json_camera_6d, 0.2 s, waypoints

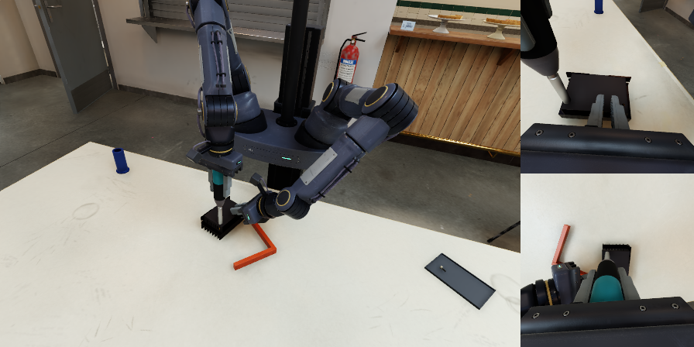R -109 43 776, -7 83 56, -87 -33 38, 33. L -73 110 879, -69 15 70, 59 -43 68, 11. Base. Camera 1420, 6 -82 -57
{"right": {"position": [-0.109, 0.043, 0.776], "rotation": [-0.495, 0.456, -0.740, -0.866, -0.328, 0.377], "gripper": 0.033}, "left": {"position": [-0.073, 0.110, 0.879], "rotation": [-0.405, -0.891, -0.206, 0.594, -0.428, 0.681], "gripper": 0.011}, "base": [0.000, 0.000, 0.000]}

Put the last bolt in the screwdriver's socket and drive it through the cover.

{"right": {"position": [-0.110, 0.041, 0.775], "rotation": [-0.500, 0.451, -0.740, -0.863, -0.328, 0.383], "gripper": 0.000}, "left": {"position": [-0.072, 0.114, 0.882], "rotation": [-0.416, -0.887, -0.202, 0.587, -0.432, 0.685], "gripper": 0.011}, "base": [0.000, 0.001, 0.000]}
